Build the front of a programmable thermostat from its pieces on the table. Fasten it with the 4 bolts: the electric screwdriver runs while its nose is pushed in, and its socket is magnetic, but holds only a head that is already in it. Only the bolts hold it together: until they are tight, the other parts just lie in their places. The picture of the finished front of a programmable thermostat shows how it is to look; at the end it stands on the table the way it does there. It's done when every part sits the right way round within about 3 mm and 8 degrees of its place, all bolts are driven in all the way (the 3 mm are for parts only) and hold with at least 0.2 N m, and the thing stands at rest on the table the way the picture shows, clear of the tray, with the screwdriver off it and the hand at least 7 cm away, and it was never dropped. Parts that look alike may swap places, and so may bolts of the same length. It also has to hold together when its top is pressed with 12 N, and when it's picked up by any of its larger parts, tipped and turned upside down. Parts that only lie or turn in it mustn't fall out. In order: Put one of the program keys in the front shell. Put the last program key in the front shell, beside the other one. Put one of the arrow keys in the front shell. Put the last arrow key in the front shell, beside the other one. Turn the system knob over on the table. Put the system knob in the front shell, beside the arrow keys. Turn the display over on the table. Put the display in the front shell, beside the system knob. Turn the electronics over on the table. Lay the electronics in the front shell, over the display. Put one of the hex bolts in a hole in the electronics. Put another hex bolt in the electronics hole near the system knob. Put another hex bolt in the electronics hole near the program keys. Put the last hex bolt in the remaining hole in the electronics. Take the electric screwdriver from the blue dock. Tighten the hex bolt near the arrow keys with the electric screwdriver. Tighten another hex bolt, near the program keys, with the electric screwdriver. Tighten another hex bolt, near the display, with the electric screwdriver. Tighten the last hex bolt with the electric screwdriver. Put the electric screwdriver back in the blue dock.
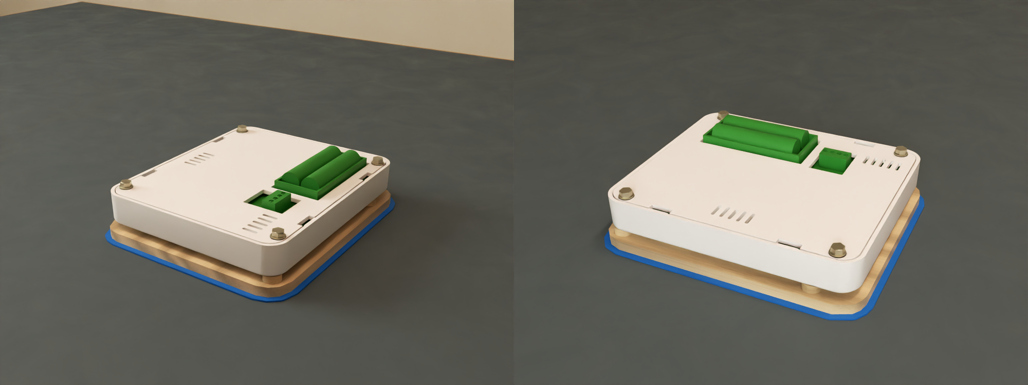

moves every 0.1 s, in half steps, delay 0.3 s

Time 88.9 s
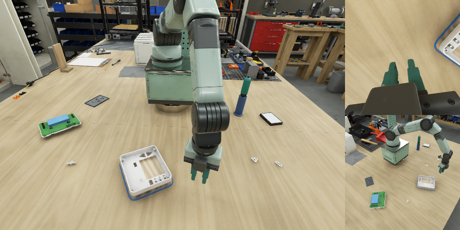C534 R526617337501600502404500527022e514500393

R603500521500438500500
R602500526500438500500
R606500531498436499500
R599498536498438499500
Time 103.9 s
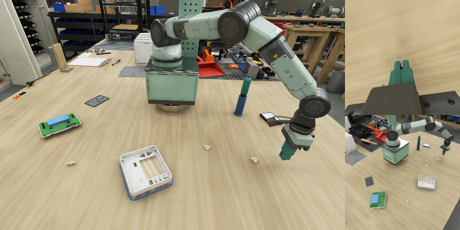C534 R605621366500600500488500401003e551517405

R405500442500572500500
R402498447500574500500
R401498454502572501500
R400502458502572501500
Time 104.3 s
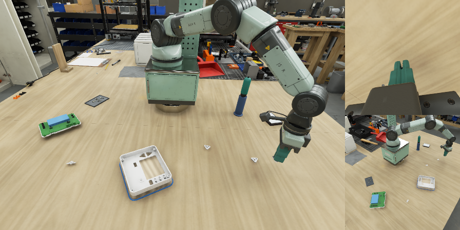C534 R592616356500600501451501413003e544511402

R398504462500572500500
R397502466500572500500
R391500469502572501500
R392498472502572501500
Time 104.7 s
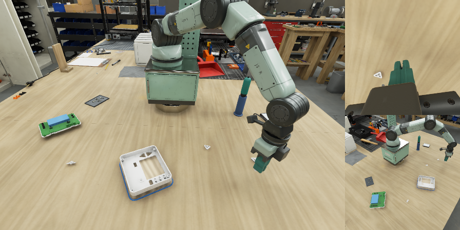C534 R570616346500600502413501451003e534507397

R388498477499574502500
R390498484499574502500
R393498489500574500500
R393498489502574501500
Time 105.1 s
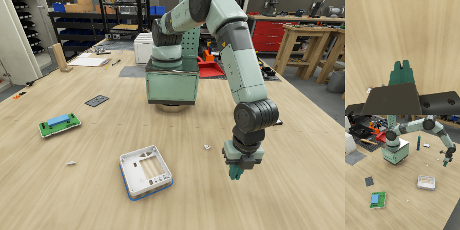C534 R548616339501600502400501502003e525503395

R395500493502572501500
R392500498499574502500
R394500505499574502500
R396500512499572502500
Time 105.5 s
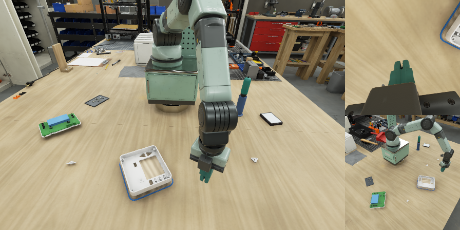C534 R525616336501600501416500554003e517500393

R395500513499572502500
R399506514500570500500
R412520514500560500500
R438536514499544502500
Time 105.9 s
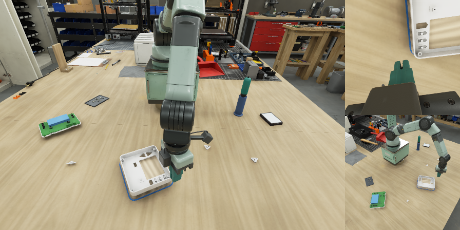C534 R502616337501600501456500590003e509498392

R467542509500524503500
R490538503
R503522500500500500500
R502508501
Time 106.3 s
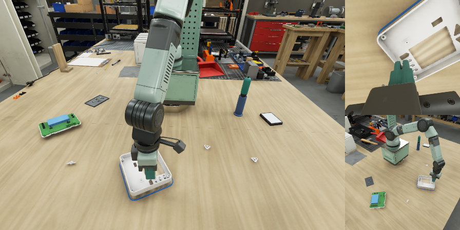C534 R484620340501600500498500600003e501500390

hold
hold
hold
hold
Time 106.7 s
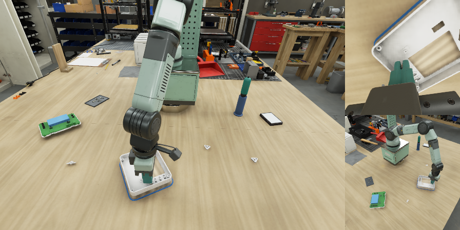C534 R483625340500600500502500600003e501503389

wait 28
R500504500
R502510501
R502512501
R502510501
R500506500
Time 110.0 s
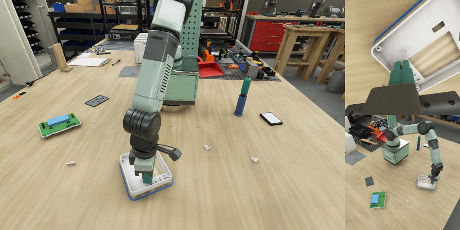C534 R483626340500600500502500600003e501503389

R498504499
hold
R501500498
R503500500
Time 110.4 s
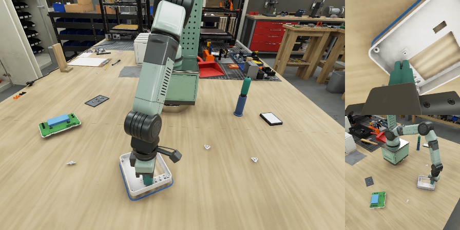C534 R483628340500600500502500600003e501505388

hold
R502502501
R500504500
R499506502
R500506500
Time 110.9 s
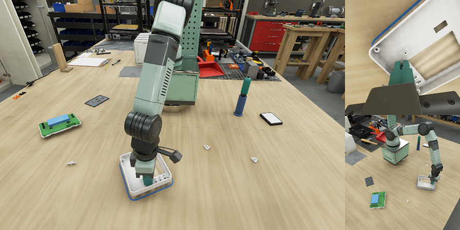C534 R484628340500600500502500600003e501505388

hold
hold
hold
hold
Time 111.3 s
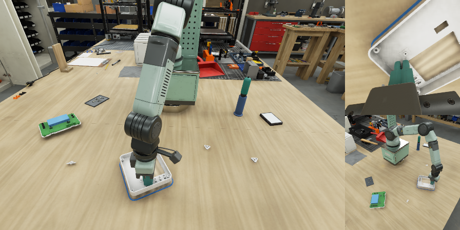C534 R484629340500600500502500600003e501506388

hold
hold
hold
hold
R500502500500502500515
R500502500500502500506
R500500500500500500500
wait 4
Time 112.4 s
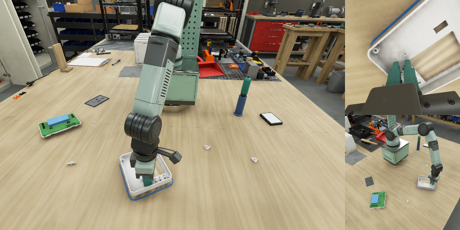C534 R484629340500600500502500600009e501506388

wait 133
R500490500
R500470500
R508454499500490500500
R528452494500468500500
R544462489500446500513
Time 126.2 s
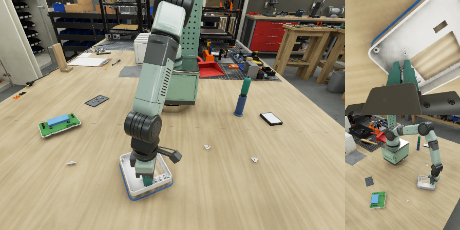C534 R484627340500600500502500600009e501505388

R554476484500432500500
R559490481500428500500
R563496482500426500500
R562498486500426500500
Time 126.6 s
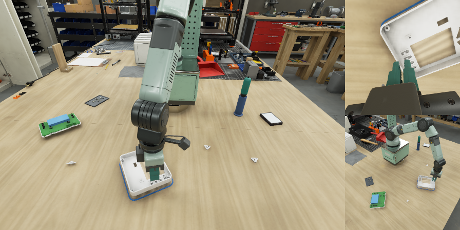C534 R489619339500600500480500598009e503498391

R560498489500426500500
R560498492500426500500
R558500498500426500500
R553500504500426500500
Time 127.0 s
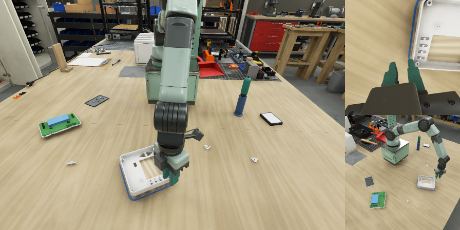C534 R503617335500600500428500570022e505499391

R551502513500426500500
R549502519500426500500
R548502526500426500500
R545502533500424500500
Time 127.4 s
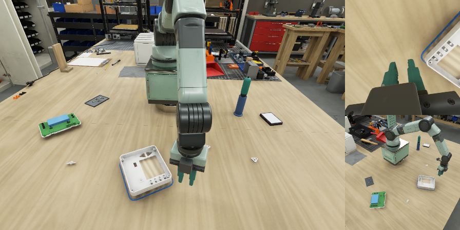C534 R515617335500600500402500522022e507499391

R542502541502426501500
R538500548502428501500
R535498559501426498500
R530500568501426498500
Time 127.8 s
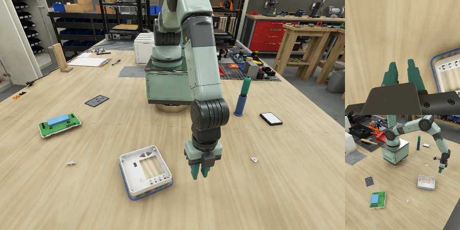C534 R525618342500600500406500467022e509497393

R527500578500426500500
R525498584500426500500
R523496583500428500500
R527498585500428500500
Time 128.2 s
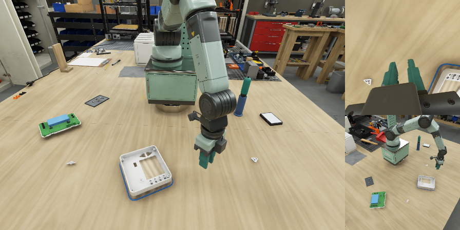C534 R532617355500600500437500423022e509493395

R526504590500424500500
R522514584502428501500
R524530576502436501500
R519540556500454500500
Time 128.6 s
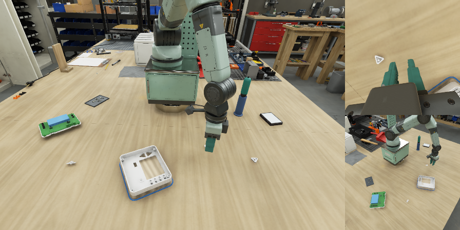C534 R537617373500600500485500401022e512486400

R509542533500474500500
R501532511
R502516501500498500500
R501504498
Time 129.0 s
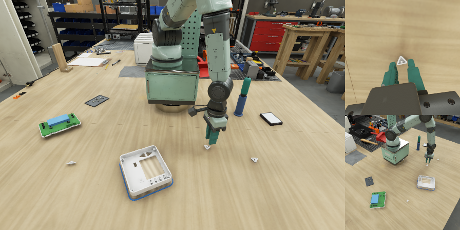C534 R541624387500600500527500404022e520487402

hold
hold
hold
hold
hold
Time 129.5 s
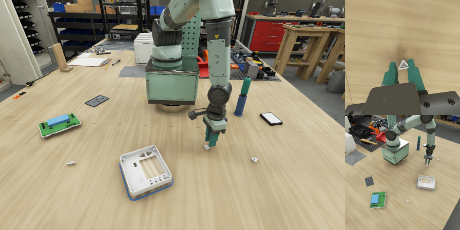C534 R541627387500600500529500404022e524490401

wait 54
R500506500500502500494
R498518499
R498524499503504500500
R501522498503502500504
R501514498500500500506
R500508500
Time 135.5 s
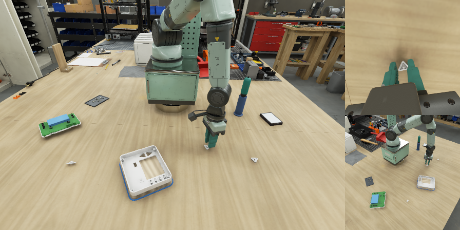C534 R541629387500600500528500404016e524491401

hold
R500502500500500500496
hold
R500502500500500500497
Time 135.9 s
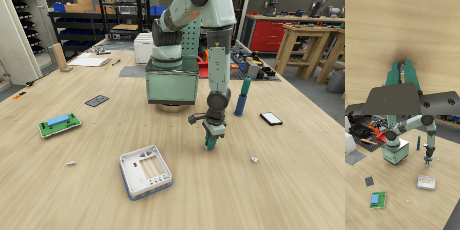C534 R541632387500600501527501404012e525494399

hold
hold
hold
R499496502
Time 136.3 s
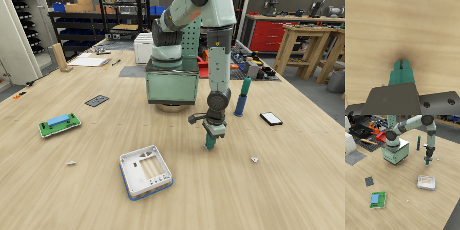C534 R541631387500600500527501404003e525494400

R499486502500500500504
R500476500
R500472500
R500478500
R500488500
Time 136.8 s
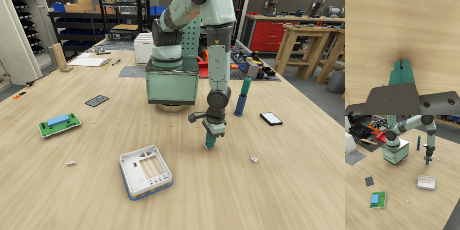C534 R541630387500600500527500404003e525493400

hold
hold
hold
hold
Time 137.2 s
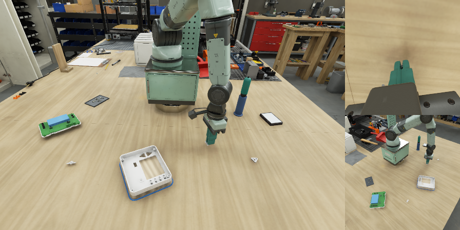C534 R541626387500600500527501404003e522489401

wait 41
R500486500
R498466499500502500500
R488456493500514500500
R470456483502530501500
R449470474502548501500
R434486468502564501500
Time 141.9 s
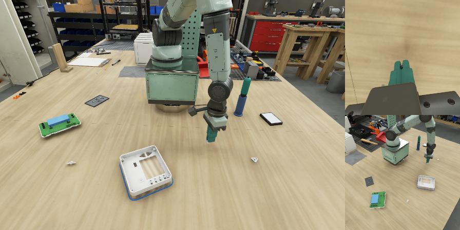C534 R541621387500600500525500403003e521487402

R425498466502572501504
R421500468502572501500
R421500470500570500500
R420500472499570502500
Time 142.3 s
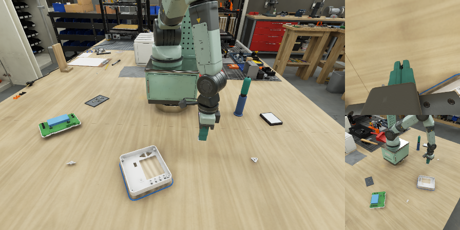C534 R529616381499600502487501401004e511482403

R419498476499572502500
R419498479499572502500
R418500483500570500500
R418502488500570500500
